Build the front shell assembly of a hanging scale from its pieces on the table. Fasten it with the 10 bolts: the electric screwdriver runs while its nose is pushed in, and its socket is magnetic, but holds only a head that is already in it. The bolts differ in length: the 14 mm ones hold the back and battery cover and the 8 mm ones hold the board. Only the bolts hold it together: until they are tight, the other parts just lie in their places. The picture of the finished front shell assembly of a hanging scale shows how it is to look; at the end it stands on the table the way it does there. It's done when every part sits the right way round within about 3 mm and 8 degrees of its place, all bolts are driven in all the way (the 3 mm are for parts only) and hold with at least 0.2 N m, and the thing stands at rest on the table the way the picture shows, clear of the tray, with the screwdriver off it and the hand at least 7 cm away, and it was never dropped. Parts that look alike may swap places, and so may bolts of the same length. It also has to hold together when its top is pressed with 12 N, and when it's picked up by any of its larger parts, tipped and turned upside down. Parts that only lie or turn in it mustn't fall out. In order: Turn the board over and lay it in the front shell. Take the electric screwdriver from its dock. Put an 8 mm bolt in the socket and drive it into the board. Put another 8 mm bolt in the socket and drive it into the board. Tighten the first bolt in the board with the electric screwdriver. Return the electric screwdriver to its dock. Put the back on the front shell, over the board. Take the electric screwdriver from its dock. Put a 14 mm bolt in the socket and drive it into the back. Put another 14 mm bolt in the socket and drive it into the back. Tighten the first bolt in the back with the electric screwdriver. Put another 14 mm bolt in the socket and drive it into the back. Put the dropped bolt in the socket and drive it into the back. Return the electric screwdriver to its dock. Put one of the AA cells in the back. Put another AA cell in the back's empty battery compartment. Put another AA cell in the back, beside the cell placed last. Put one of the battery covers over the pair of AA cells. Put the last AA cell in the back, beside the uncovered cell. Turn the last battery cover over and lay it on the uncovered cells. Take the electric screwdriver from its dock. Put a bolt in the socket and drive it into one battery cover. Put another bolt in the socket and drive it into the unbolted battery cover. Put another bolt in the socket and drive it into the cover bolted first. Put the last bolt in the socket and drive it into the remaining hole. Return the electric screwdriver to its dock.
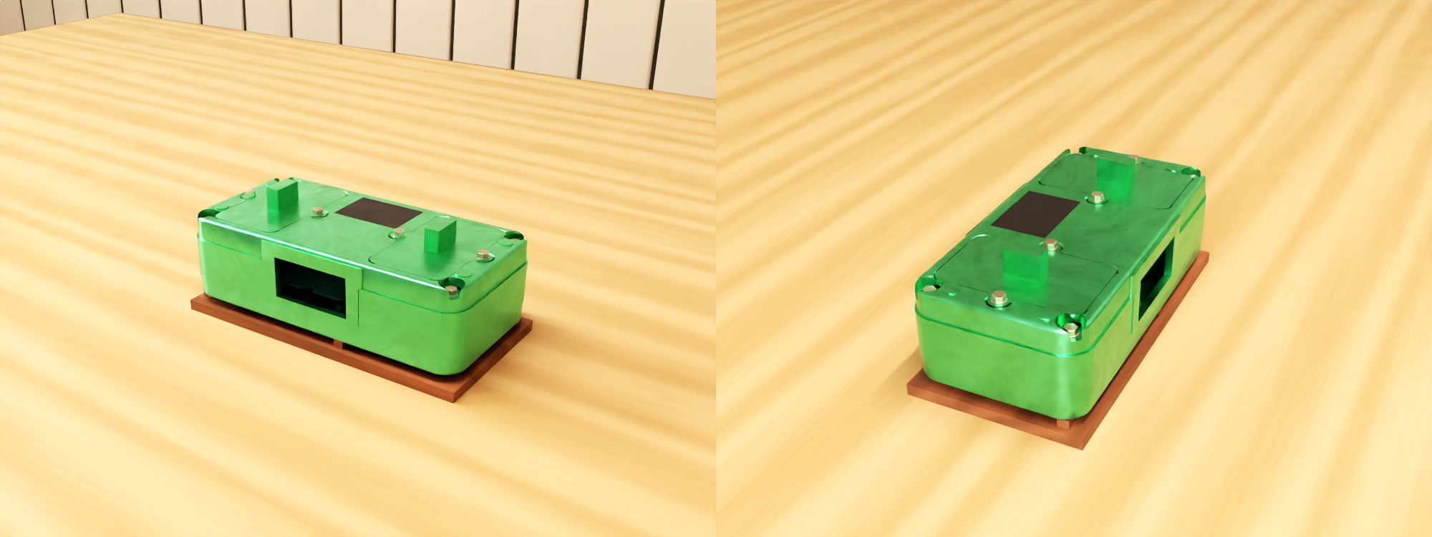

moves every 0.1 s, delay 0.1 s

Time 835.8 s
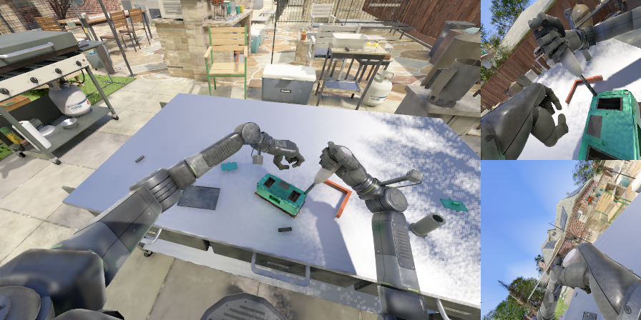C545 R556584339407463498503487599000t537564603i520535572m505533572r491528569l479528568e579627243 L545622359534594498406534498001t518465606i519441608m507457574r490460566l478461560e445593315 E514542

Rr498512483
Ri501509480
R499498499
hold
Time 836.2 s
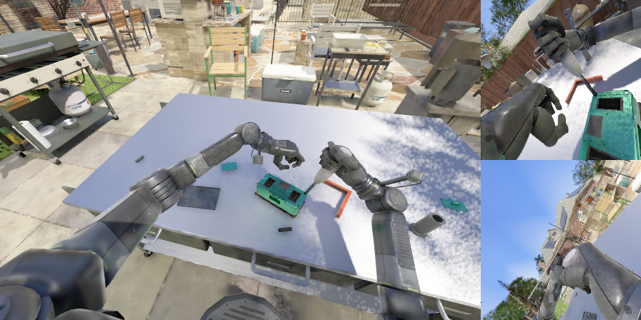C545 R556584339407463498503487599000t537565602i520535572m505533572r491528569l479528568e579627243 L545622359534594498406534498001t518465606i519441608m507457574r490460566l478461560e445593315 E514542

Rl498513478
R498498499
hold
hold
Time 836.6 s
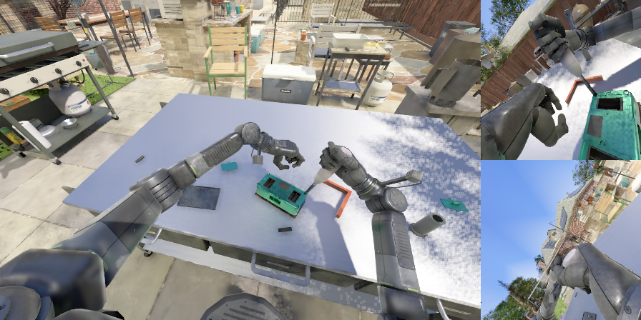C545 R556584339407463498503487599000t537565602i519535572m505533572r491528569l479527568e579627243 L545622359534594498406534498001t518465606i519441608m507457574r490460566l478461560e445593315 E514542

hold
Rr499512483
hold
R499498499l499513478
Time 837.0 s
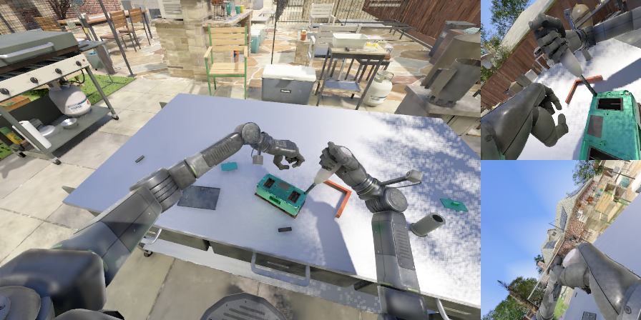C545 R556584339407463498503487599000t537565602i519535572m505533572r491528569l479527568e579627243 L545622359534594498406534498001t518465606i519441608m507457574r490460566l478461560e445593315 E514542

Rm500510484
R498498499t497509495i502509480
R498498499
hold
